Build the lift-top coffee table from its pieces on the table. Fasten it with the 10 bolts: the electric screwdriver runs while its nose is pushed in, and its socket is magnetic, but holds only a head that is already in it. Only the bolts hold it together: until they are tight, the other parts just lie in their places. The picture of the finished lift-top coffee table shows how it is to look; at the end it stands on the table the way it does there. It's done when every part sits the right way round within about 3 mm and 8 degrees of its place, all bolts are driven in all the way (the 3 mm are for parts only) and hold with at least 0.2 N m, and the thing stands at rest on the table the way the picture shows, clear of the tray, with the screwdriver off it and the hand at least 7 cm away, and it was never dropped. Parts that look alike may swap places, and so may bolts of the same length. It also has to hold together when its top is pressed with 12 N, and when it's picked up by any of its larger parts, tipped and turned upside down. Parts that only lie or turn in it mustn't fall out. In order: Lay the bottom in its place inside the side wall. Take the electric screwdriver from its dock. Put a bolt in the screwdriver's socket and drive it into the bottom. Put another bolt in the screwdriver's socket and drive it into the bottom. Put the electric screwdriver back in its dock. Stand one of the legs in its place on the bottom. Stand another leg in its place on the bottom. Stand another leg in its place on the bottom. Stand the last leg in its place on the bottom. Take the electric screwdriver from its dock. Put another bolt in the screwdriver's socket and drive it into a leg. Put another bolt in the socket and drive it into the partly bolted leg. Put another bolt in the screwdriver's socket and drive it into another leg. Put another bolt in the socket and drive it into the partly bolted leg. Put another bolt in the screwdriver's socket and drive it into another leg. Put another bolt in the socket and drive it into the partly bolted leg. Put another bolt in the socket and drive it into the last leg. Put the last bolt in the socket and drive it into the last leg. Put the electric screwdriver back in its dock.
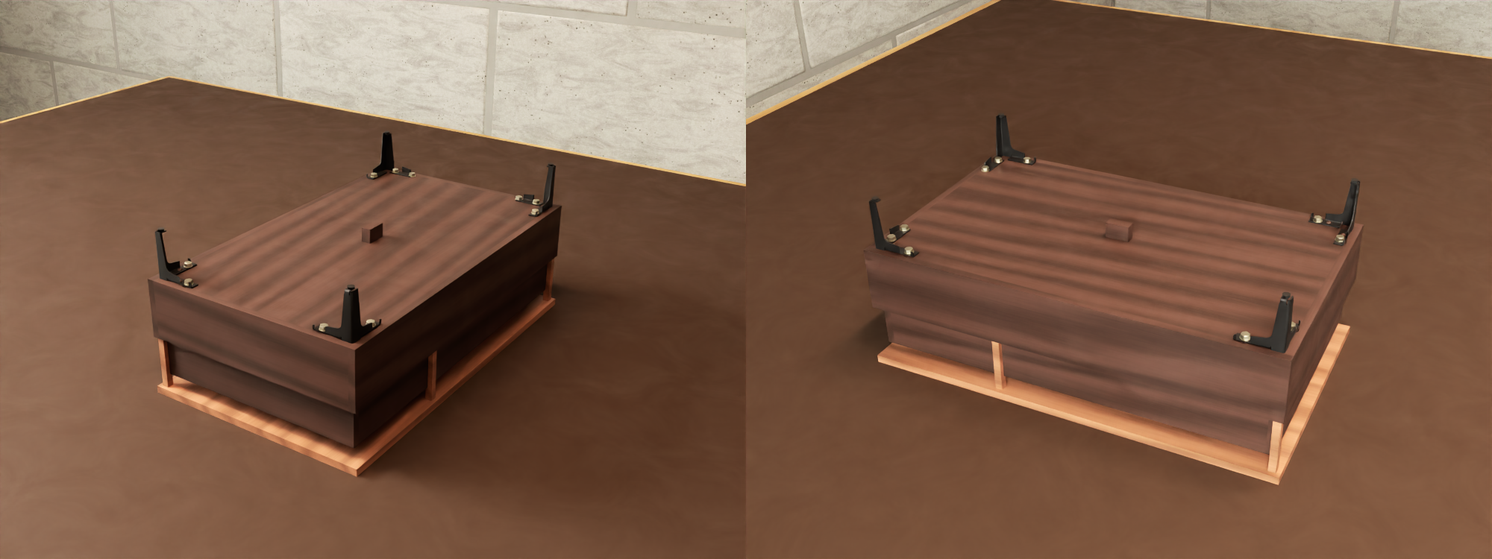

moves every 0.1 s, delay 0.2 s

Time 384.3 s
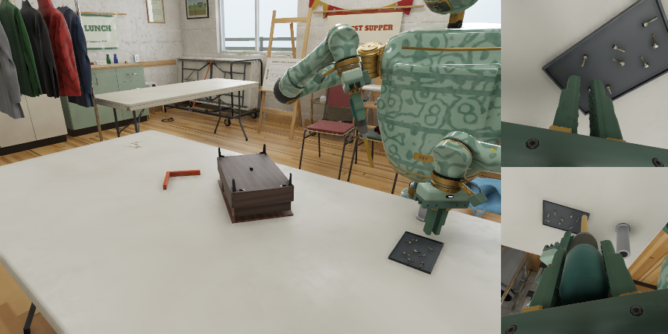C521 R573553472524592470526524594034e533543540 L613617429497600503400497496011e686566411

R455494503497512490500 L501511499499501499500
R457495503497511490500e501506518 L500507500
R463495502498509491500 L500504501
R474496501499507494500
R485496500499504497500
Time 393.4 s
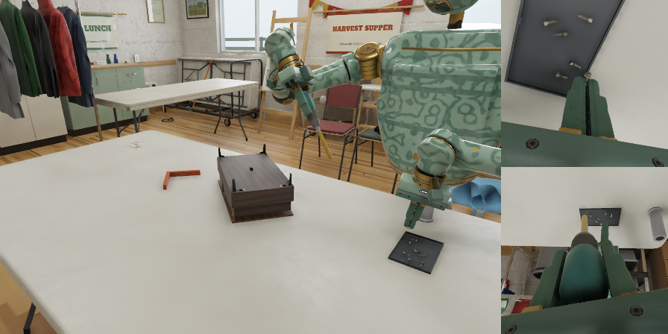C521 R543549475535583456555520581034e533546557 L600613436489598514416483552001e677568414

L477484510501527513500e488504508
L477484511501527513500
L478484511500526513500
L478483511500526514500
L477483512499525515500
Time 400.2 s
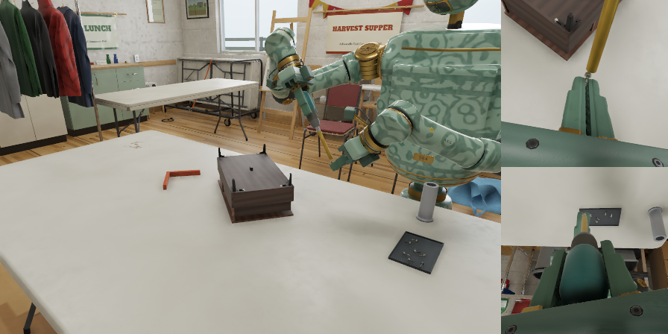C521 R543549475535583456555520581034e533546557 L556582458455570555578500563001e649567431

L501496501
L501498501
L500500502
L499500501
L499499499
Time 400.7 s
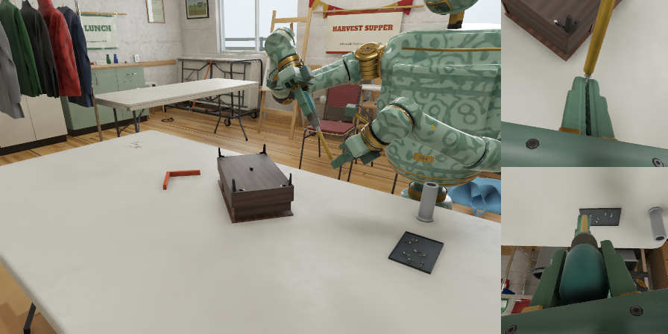C521 R543549475535583456555520581034e533546557 L557580458455570555578500563001e649566431

L500497499
L502497501
L502498502
L500500502
R501499500495490506500
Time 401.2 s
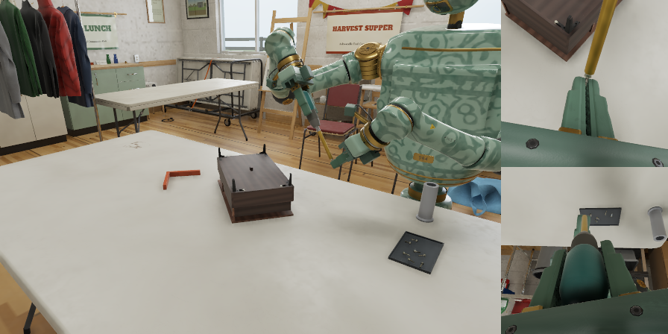C521 R543549475535583456555520581034e533546557 L556580458455570555578500563001e649566431

R500499501488476513500 L499500501
R500499501485469517500e505514491
R500499501485467518500
R501499501485466518500
R501499501484466517500e504508494
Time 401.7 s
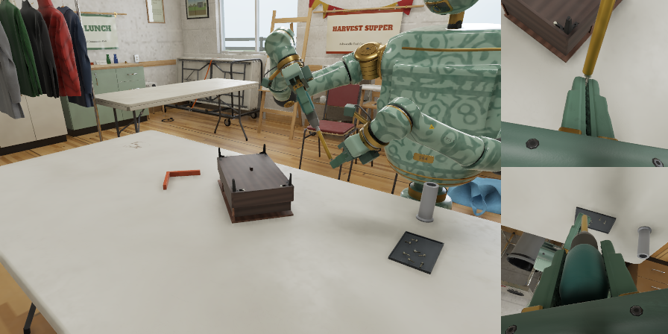C521 R542549475534582455524539589034e534550555 L556580458455570555578500563001e649566431

R501499500484467517500e503505497
R500499500485468518500e501501499
R500498501490479512500e499498503
R501499501498496502500 L500498501
R501499501502506497500
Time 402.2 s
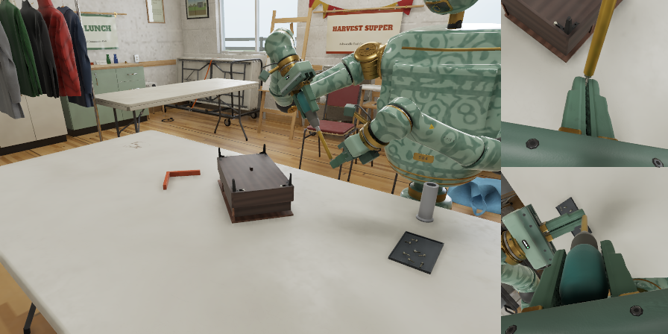C521 R542549475535581454454558567034e535553552 L556580458455570555578500563001e649566431

R500499500503507496500
R500499500503505497500
hold
hold
hold
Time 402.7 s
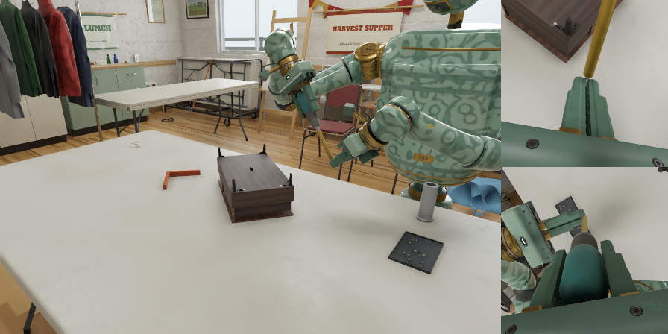C521 R542549475536581454456558569034e535552553 L556580458455570555578500563001e649566431

hold
hold
hold
hold
hold
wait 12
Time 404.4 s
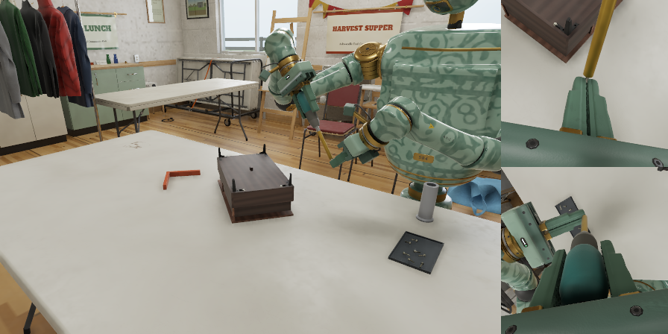C521 R542550475536581454457558569034e535552553 L556580458455570556578500563001e649566431

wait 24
L501500499
L501502498500501500514
L501502499500500500512
hold
hold
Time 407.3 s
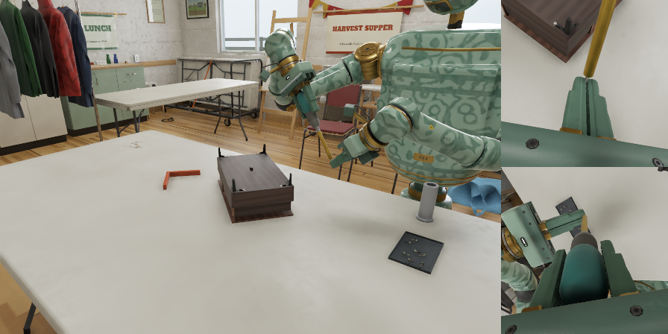C521 R542550475536581454457558569034e535552553 L556581458455570556578500563013e649566431

L501500500
R500497501 L502498499
R498495501 L504496498
R493493500501500501500 L508492493
R486492498503500503500 L513490487499500499497
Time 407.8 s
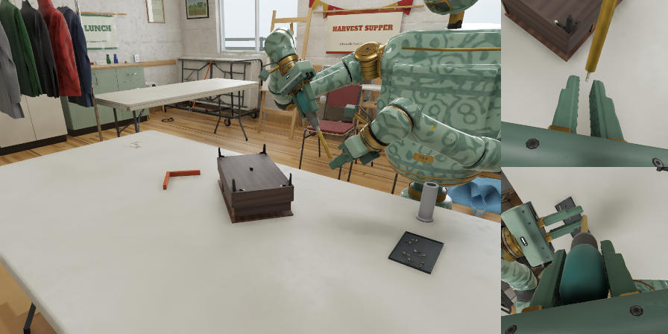C521 R542549476536581454456558569034e535551554 L556580457455570556578500563012e649566431

R474495493506500506500 L519496482496499496507e511498488
R464498487509500509500e492470482 L524506479494498493500
R458500482511501510500e493465476 L527519476491496490500
R456502480511501511500e497467470 L529529474489495487500
R456504480511500511500e501469466 L530535475488495486500
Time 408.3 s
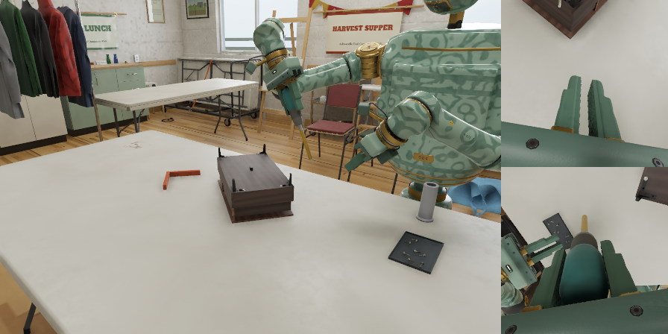C521 R528547472528589465451545575034e531541548 L565580448458577549576499565009e654565425

R457504481511500512500 L530536476487494486500
R456504489512501512500e508475465 L531537477487494486500
R455504499512501512500 L533537477487495486500
R458507508510500511500 L533536478487495485500
R466512512508500509500 L531532479488494486500
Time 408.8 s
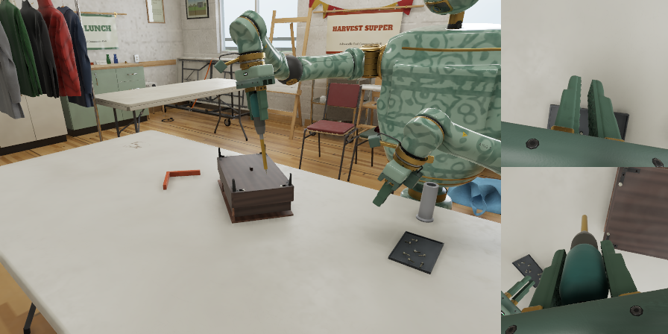C521 R504550464510599487446516583034e532525529 L582600434476594525568498574009e664566419

R478519510505500506500 L529531479489494487500
R490526506 L527530479490495488500
R497526502501500501500 L519528485493497492500
R499521501 L510524492496499496500
R500512501 L504516498498500498500
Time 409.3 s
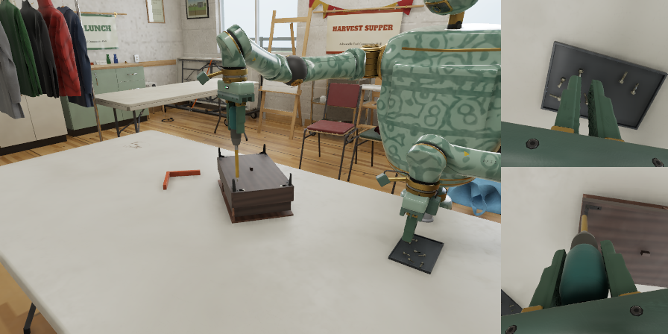C521 R491560468499600498445501583034e535525522 L597617422498600502560499580009e670568417

R501505501 L501508501
L500503501
hold
hold
hold
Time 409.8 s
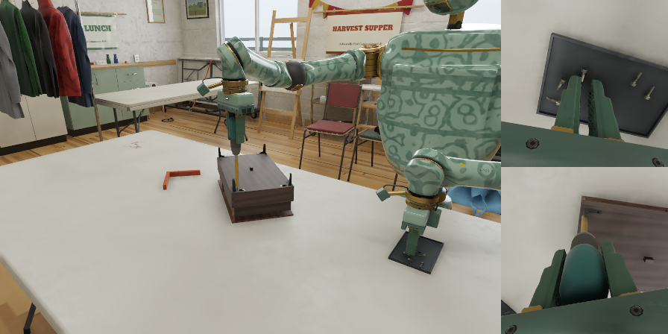C521 R491566469499600498445501583034e535529523 L598624421500600500559500580009e670570418

hold
hold
hold
hold
hold
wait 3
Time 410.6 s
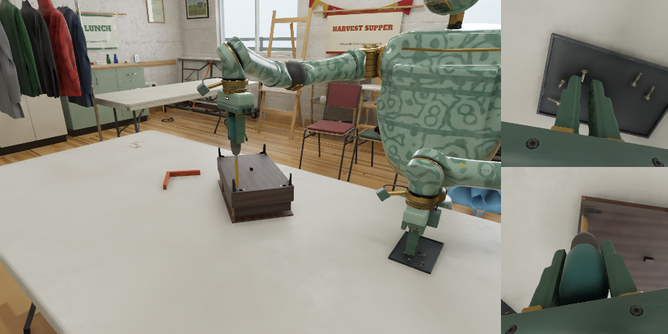C521 R491566469499600498445501583034e535529523 L598624421500600500559500580009e670570418

hold
hold
hold
hold
hold
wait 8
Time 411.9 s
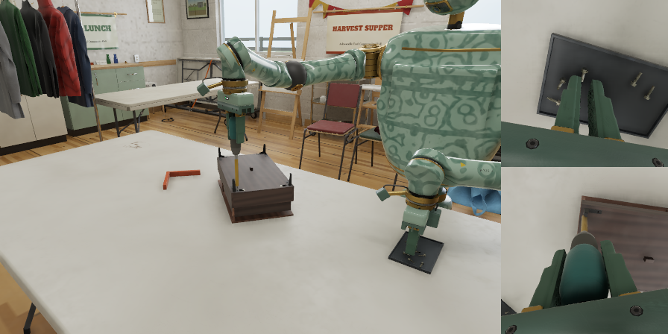C521 R491566469499600498445501583034e535529523 L598624421500600500559500580009e670570418

hold
hold
hold
hold
hold
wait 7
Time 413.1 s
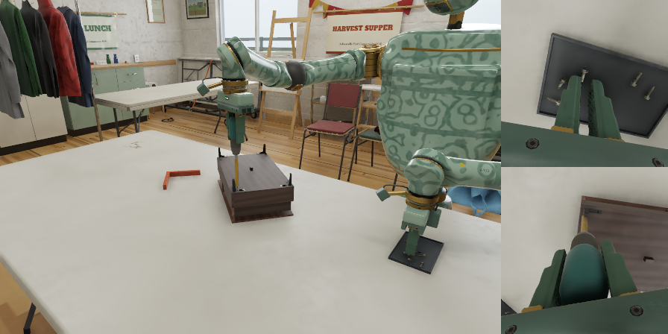C521 R491566469499600498445501583034e535529523 L598624421500600500559500580009e670570418

hold
hold
hold
hold
hold
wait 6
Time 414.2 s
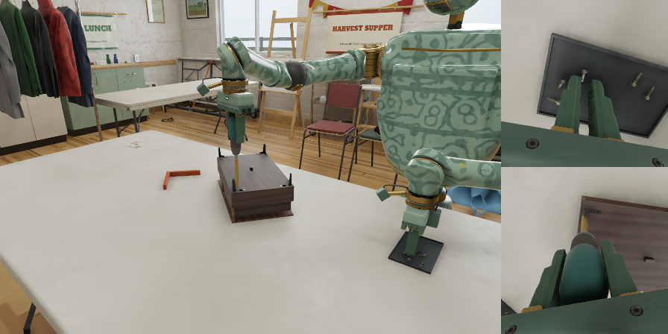C521 R491566469499600498445501583034e535529523 L598624421500600500559500580009e670570418

hold
hold
hold
hold
hold
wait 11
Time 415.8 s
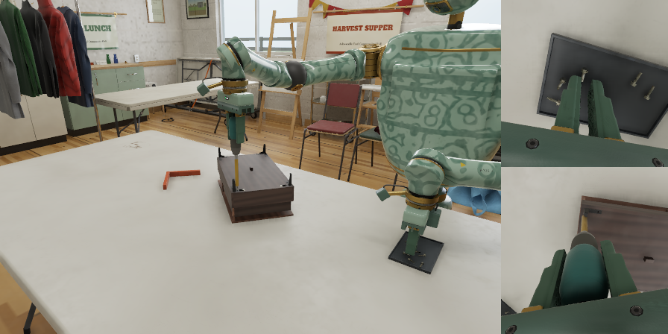C521 R491566469499600498445501583034e535529523 L598624421500600500559500580009e670570418

hold
hold
R501499502
R501499503
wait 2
R501500500
R501502500
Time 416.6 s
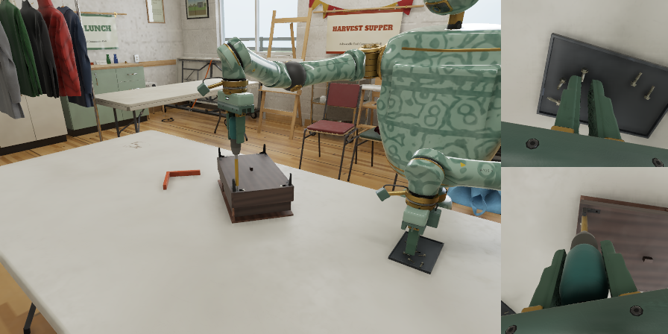C521 R491566469499600498445501584034e534529524 L598624421500600500559500580009e670570418

R501502500
R501500501
R501499501
hold
hold
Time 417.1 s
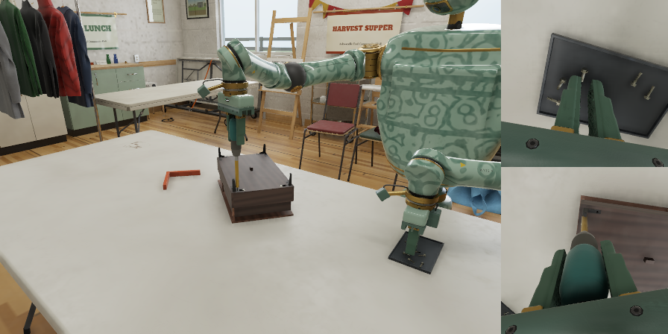C521 R491567469499600498445501583034e534530524 L598624421500600500559500580009e670570418

hold
hold
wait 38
R501500500 L500500500
R501502501 L500501499499499500500
R500503501 L500502499
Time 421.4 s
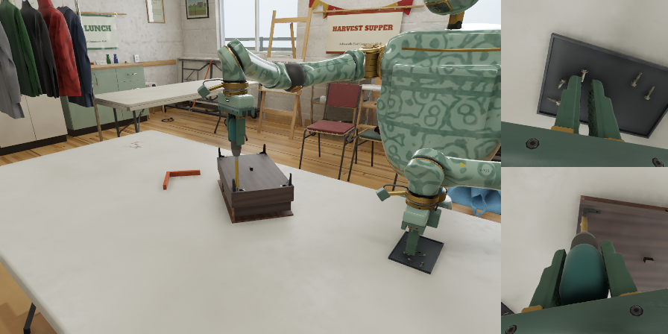C521 R491567469499600498445501583034e534530524 L598624421500600500559500580009e670570418

R500503501 L500504500
R501503500 L500505500
R501505500 L500505500
R500505500 L500504500
R500504500 L500502501
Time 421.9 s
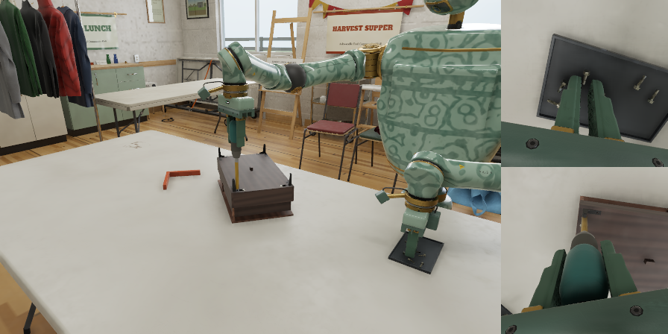C521 R491568469499600498445501583034e534531525 L598625421500600499559500581009e670571419

L500501501
R500504500
hold
L500501500501500500491
hold
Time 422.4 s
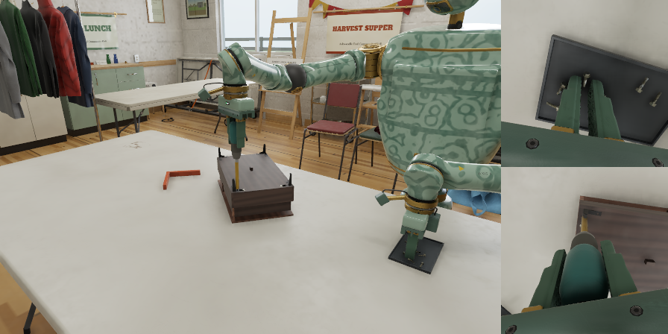C521 R491569469499600498445501583034e535531524 L598627421500600499559501581009e670571419

L500501500500500500500
R501503499
R500504499
hold
R501504500
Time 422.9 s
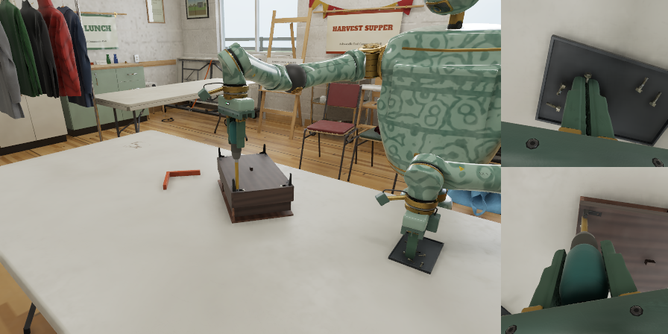C521 R491569469499600498445501584034e535531524 L598627421500600500559500581001e670571419

hold
hold
hold
hold
R500504501
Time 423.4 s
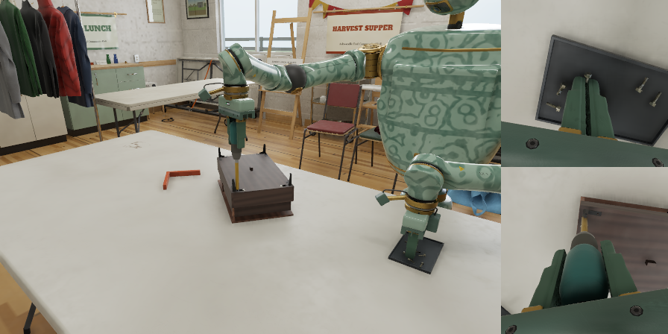C521 R491569469498600498445501583034e534531525 L598627421500600500559500581001e670571419

hold
hold
hold
hold
R500504500
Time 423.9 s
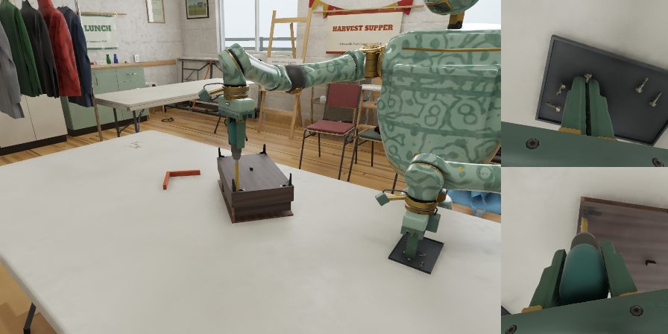C521 R491569469499600498445501583034e534532525 L598627421500600500559500581001e670571419

hold
hold
hold
R500504501
hold
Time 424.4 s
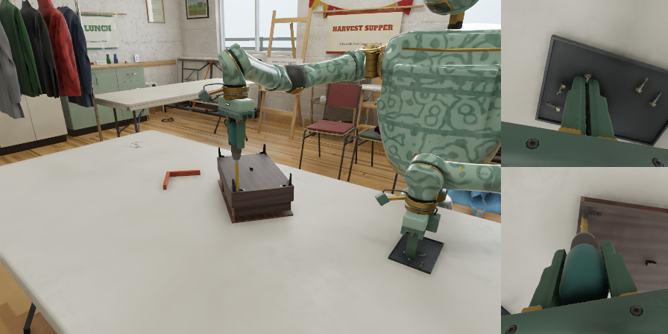C521 R491570469499600498445501583034e535531524 L598627421500600500559500581001e670571419

hold
hold
hold
hold
hold
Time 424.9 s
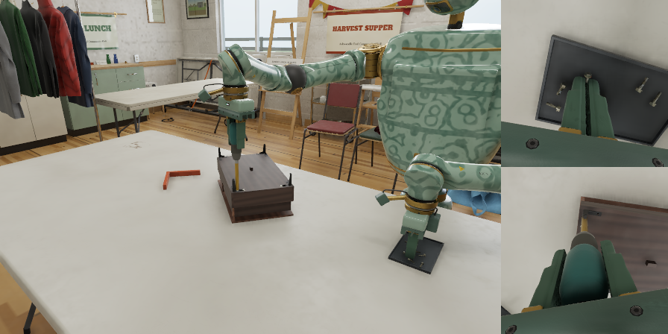C521 R491570469499600498445501583034e534532525 L598627421500600500559500581001e670571419

hold
hold
hold
R501504500
hold
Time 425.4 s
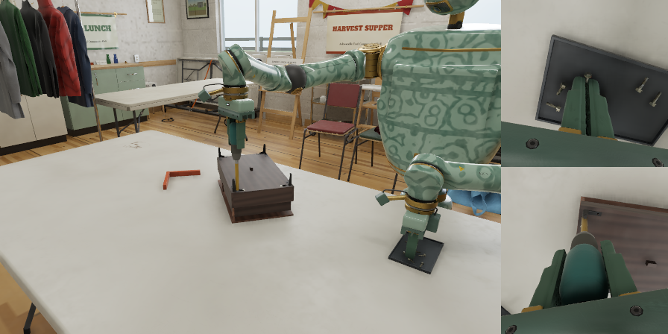C521 R491570469499600498445501583034e534532525 L598627421500600500559500581001e670571419

hold
R500504501
hold
hold
hold
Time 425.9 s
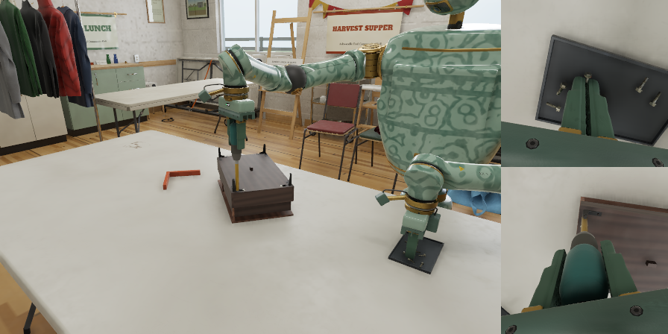C521 R491570469498600498445501583034e534532525 L598627421500600500559500581001e670571419

R500504501
hold
R501504500
hold
hold
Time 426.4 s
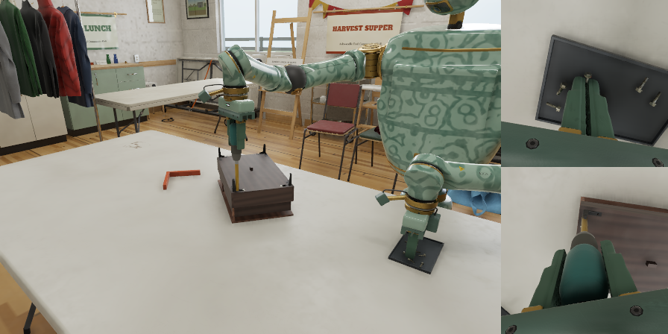C521 R491570469499600498445501583034e534532525 L598627421500600500559500581001e670571419

hold
hold
hold
hold
hold
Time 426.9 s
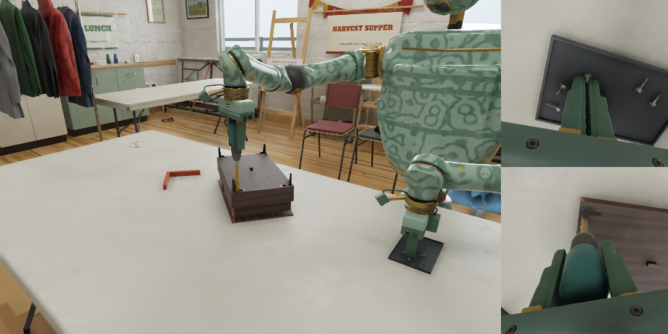C521 R491570469498600498445501583034e534532525 L598627421500600500559500581001e670571419

hold
hold
R500503500500498499500
R500501500500496499500
R501491500500497500500
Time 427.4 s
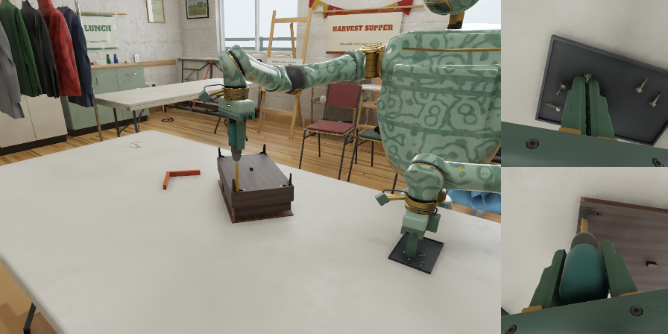C521 R491570469498600498445501583034e535532525 L598627421500600500559500581001e670571419

R501477499500498500500
R500474500
R501486500
hold
R500499500
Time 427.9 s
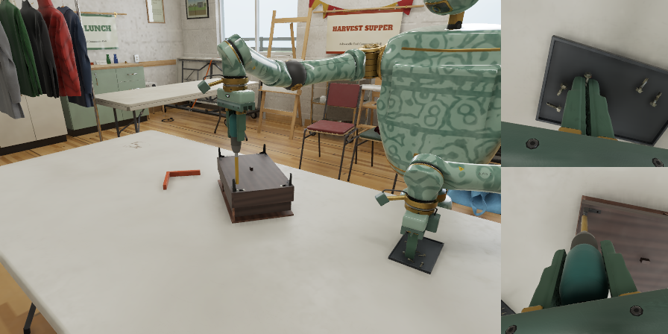C521 R491563469499600498441501581034e534528523 L598627421500600500559500581001e670571419

hold
hold
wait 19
R501496500 L501498501
R501492500500501500500 L501495500
R506487501498504499500 L498488502501501502500
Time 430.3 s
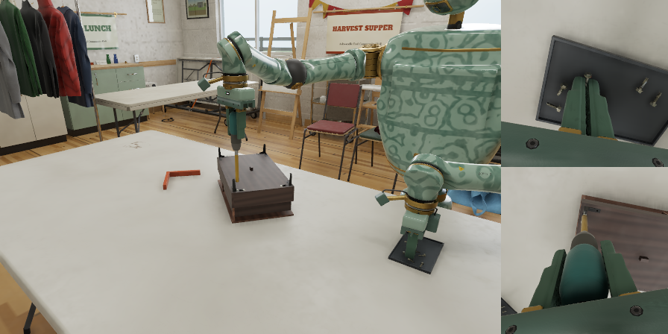C521 R491562469499600498441501581034e535527523 L598627421500600500559500581001e670571419

R514484502496509496500 L492481507503502504500
R524485505495516493500 L482475515506503507500e493497502
R535488506493522491500 L472471522510504510500
R542491507493525488500 L466468527512505512500
R544493508493525486500 L464465528512506514500
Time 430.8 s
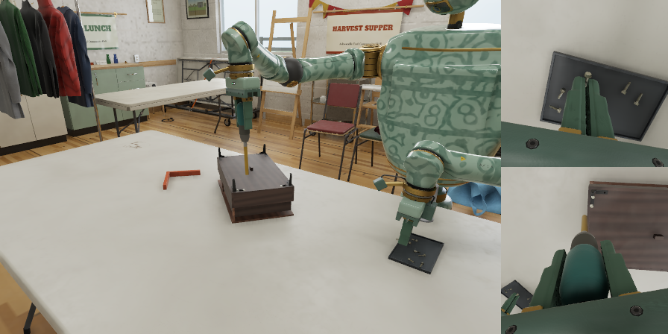C521 R498556469504600491457510590034e532526529 L592618425492599507562499579001e669570419

R543493507494525485500 L465465529513506515500
R543492506494526484500 L466467530513506515500
R543492506495526482500 L466468530513506514500
R543494507496525481500 L466467529513505514500
R540494507497523482500 L468467529512505514500e482501515
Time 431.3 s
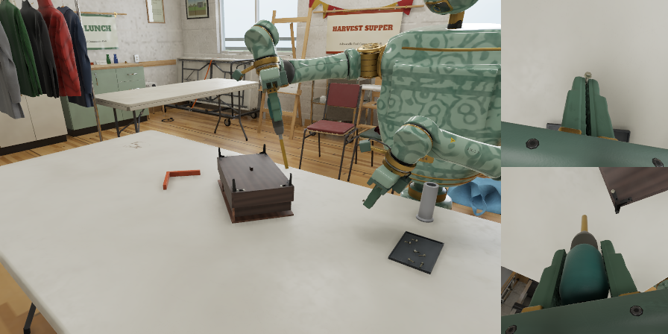C521 R522552472519594472509527596034e529529549 L573600441471590533571498571001e661568422

R539493506498521482500 L471468528512505514500
R532494505499517485500 L477474522510504511500
R521495503499511489500 L484481514506503508500
R511496501499506494500 L491489508503501505500
R505498500
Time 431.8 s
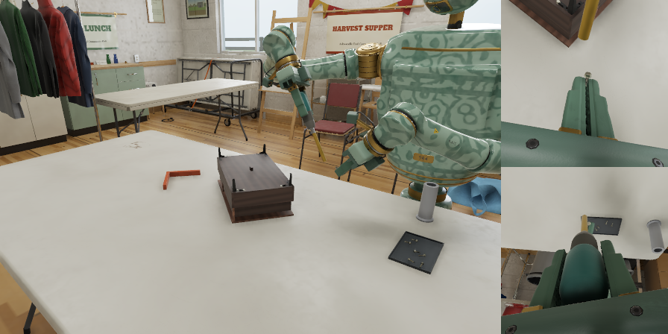C521 R541550474532585457551522583034e530531563 L558584455457572553577500563001e651567429

R502498500500501499500 L500499501
L501499500
hold
hold
hold
hold
